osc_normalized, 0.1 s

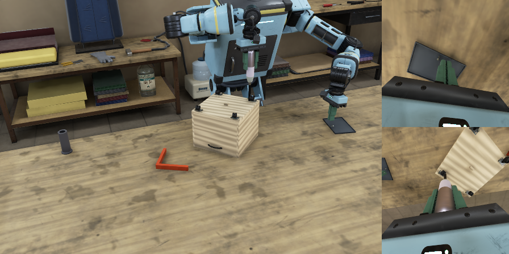R 457 -171 1092, 0 0 -100, 5 -100 0, 32. L 506 223 801, 1 -6 -100, -100 -2 -1, 2. Base. Camera 1840 -810 1622, -85 23 -47, 28 96 -5

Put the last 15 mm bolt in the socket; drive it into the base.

[-0.001, 0.001, 0.003, -0.001, -0.004, 0.004, 1.00, 0.000, -0.084, 0.050, -0.123, 0.033, 0.258, 1.00, 0.000, 0.000, 0.000]
